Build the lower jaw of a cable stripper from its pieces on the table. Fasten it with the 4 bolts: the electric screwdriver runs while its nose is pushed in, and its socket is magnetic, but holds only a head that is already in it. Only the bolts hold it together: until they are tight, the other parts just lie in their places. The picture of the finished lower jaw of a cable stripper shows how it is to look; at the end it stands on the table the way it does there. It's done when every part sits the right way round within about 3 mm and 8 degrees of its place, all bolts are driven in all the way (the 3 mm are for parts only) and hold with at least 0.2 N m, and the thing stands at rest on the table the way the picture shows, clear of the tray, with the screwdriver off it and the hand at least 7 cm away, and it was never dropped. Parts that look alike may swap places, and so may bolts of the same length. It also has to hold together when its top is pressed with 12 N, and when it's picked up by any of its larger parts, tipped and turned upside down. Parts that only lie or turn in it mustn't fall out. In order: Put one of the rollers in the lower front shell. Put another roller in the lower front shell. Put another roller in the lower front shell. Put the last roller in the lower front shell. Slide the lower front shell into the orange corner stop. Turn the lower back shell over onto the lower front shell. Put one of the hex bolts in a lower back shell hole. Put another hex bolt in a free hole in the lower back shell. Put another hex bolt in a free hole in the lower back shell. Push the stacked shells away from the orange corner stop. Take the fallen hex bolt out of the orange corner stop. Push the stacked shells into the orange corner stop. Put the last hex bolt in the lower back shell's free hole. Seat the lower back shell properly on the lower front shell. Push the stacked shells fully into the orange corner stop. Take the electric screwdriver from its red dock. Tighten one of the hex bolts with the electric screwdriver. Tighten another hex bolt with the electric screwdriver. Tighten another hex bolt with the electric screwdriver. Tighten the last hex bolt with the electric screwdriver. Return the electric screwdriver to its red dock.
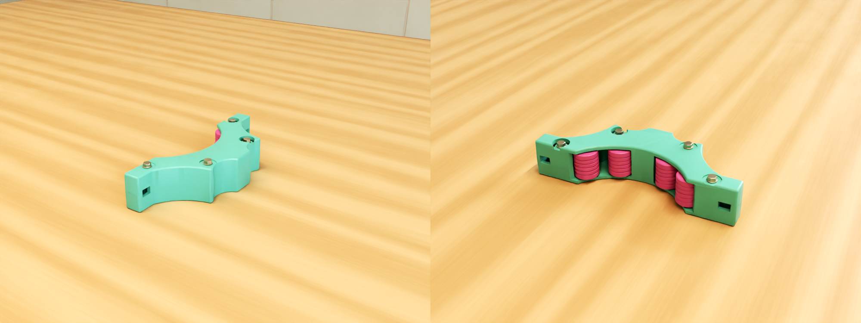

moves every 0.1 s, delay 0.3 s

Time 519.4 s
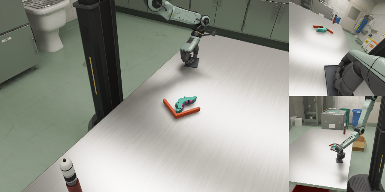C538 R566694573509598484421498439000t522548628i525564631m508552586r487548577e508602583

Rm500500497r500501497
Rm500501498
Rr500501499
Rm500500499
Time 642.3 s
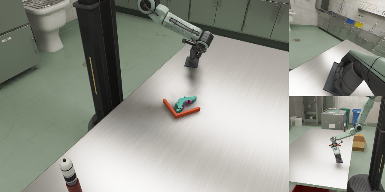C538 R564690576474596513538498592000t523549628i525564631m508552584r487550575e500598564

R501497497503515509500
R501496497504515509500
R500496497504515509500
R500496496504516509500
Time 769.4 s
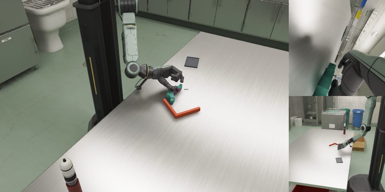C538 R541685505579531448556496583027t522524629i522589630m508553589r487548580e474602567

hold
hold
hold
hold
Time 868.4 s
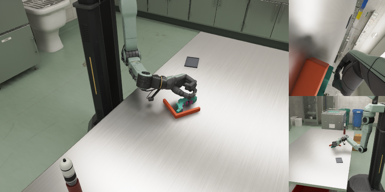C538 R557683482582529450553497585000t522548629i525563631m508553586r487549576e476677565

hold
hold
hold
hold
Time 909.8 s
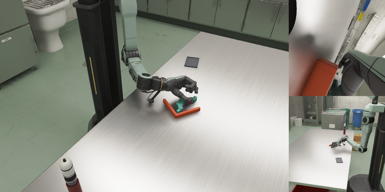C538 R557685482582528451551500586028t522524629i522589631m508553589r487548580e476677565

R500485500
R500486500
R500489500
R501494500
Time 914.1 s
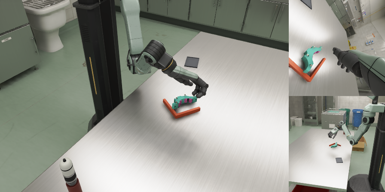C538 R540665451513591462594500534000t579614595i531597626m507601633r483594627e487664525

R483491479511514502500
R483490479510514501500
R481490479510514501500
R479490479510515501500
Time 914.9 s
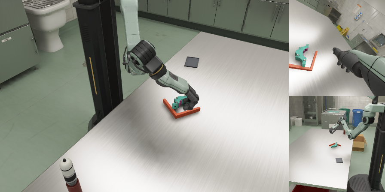C538 R523656433498600496599501489000t579614595i531597626m507601633r483594627e483648502

R472490479506517498500
R471491479505516498500
R472492480504515498500
R474491482503515499500
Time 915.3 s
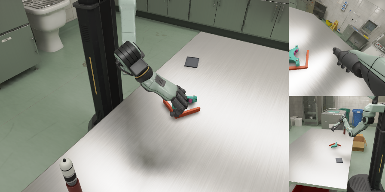C538 R512652423502600508593501464000t579614595i531597626m507601633r483594627e477642496

R480493487502512499500
R487495492501507499500
R493497496500504500500
hold
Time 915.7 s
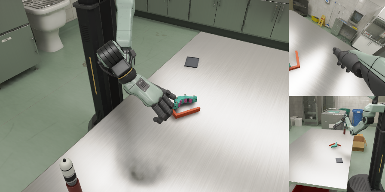C538 R501648416507599513583501445000t579614595i531597626m507601633r483594627e471638493

hold
hold
hold
hold
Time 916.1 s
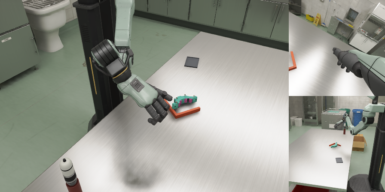C538 R499648415508599513581501442000t579614595i531597626m507601633r483594627e470638493

R500501500
R500507500e500506500
R500514500e500514499
R500521500e500522499
R500525500e500526499
R500529500e500530499
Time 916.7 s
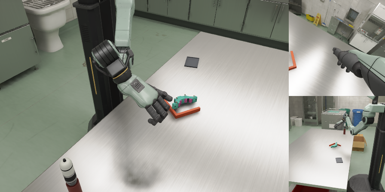C538 R499650415507599513581502442000t579614595i531597626m507601633r483594627e470641493

R500530500e500532498
R500528500e500532497
R500525500e500531496
R500520500e500527495
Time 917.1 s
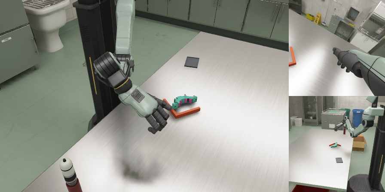C538 R499662415507599513581502442000t579614595i531597626m507601633r483594627e470652494

R500512501e500520494
R500504500
R500500500
hold
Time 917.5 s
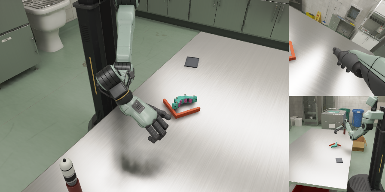C538 R499672415507599513581502442000t579614595i531597626m507601633r483594627e470662494

hold
hold
hold
hold
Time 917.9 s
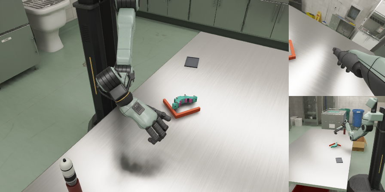C538 R499673415507599513581501442000t579614595i531597626m507601633r483594627e470662493

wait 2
R499498498500501500500
R498495494501503500500
R496490488501508499500
R495486483501512499500
R493483478501515498500
R492481474501517498500
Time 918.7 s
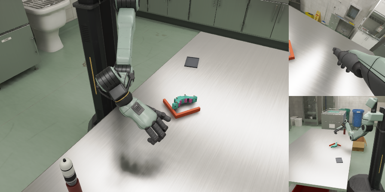C538 R498671413508599514579502439000t579614595i531597626m507601633r483594627e469660492

R491479472501517498500
R490479471502517497500
R489479471502518497500
R489479471501518496500
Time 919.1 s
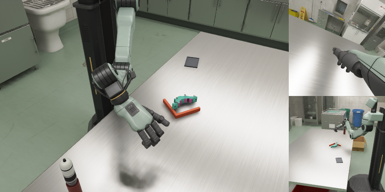C538 R496663402514598514563502422000t579614595i531597626m507601633r483594627e468653487

R488481472500518495500
R487482473501517495500
R486483474501517495500
R486484474500517494500
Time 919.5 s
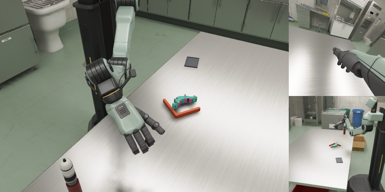C538 R491654389523596512540502408000t579614595i531597626m507601633r483594627e466643481

R484487474500517493500
R483488474500517492500
R482490476499516491500
R482491478498516490500
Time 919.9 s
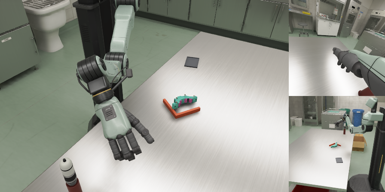C538 R486647377534594507516502401000t579614595i531597626m507601633r483594627e463634478

R481492479498516490500
R480493480498515490500
R480493482497514489500
R479493483496513488500
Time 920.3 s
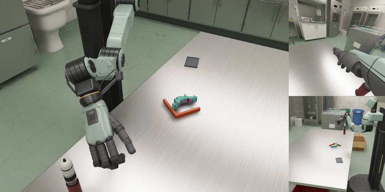C538 R478642366548588497491502400000t579614595i531597626m507601633r483594627e459628476

R479494486495513487500
R479495488495512487500
R479497490494512487500
R480498491493511487500
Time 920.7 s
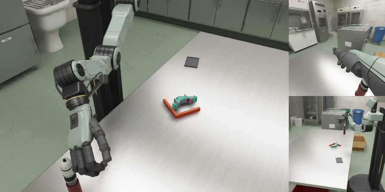C538 R470638357561578483471501404000t579614595i531597626m507601633r483594627e455628477

R480501493493510486500
R480502494492509486500
R480505495492508486500
R480507496491507486500
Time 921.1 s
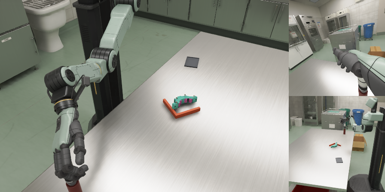C538 R461636352571562466456501410000t579614595i531597626m507601633r483594627e450634480

R480509498490507486500
R480511499490506486500
R482512499490505485500
R483513499489505485500
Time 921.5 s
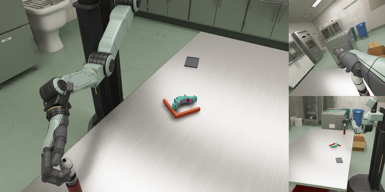C538 R453638349577541450446500416000t579614595i531597626m507601633r483594627e447642485

R483513500490504487500
R484511500491503488500
R488508500493502491500
R493506500495502494500
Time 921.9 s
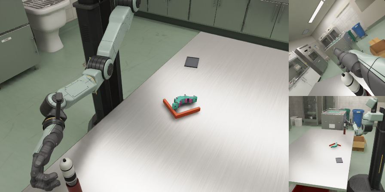C538 R444642348579515440439500420000t579614595i531597626m507601633r483594627e445648489

R497502500497501497500
R499501501
hold
hold
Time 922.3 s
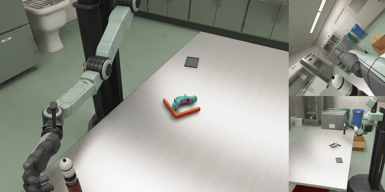C538 R440645348578499437437500422000t579614595i531597626m507601633r483594627e443647489

hold
hold
hold
hold
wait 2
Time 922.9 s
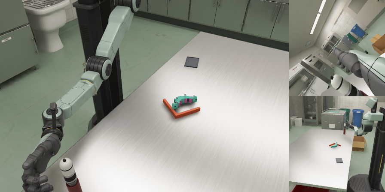C538 R439644348578499437437500422000t579614595i531597626m507601633r483594627e443647489

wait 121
R500497500
R500492500e500493500
R500485500e500484500
R500479500e501478500
R500475501e501474501
R501471501e501470501
R500468500e501466501
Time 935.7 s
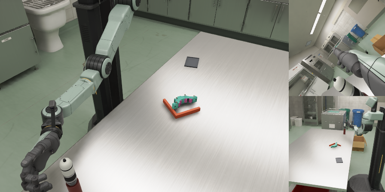C538 R439640348578499437437500422000t579614595i531597626m507601633r483594627e443642489

R500467501e501462501
R500467502e502460502
R501470502e502459503
R501474502e503460503
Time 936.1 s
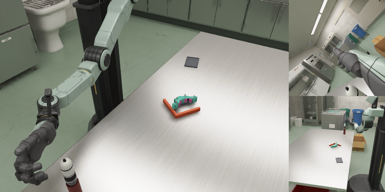C538 R439626348578499438438500422000t579614595i531597626m507601633r483594627e443630488

R501479502e503464504
R501485502e503469504
R501492502e503477504
Re503486503
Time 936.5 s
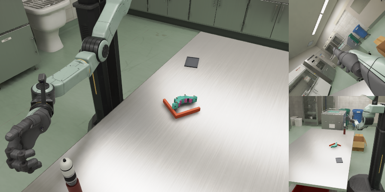C538 R439614348579499438438500421000t579614595i531597626m507601633r483594627e443620488

hold
hold
hold
R500499500
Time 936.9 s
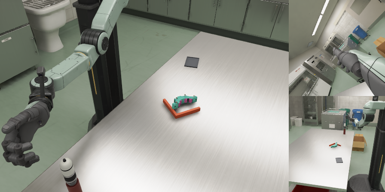C538 R439611348578499437437500422000t579614595i531597626m507601633r483594627e443614489

hold
R501500502
R504501505501499501500
R508504510502497503500
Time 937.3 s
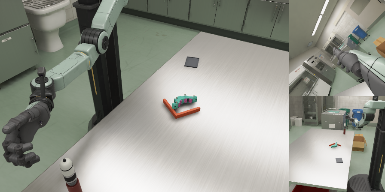C538 R439611348578499437437500422000t579614595i531597626m507601633r483594627e443614489

R514505518503494505500
R519507526504491507500
R524509531505489510500
R527511534506488511500
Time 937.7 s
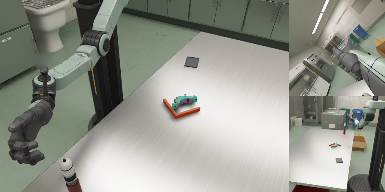C538 R443613353581505441441500419000t579614595i531597626m507601633r483594627e444620492

R529511536506488511500
R530510537505487512500
R531510537504486512500
R530511536504486512500
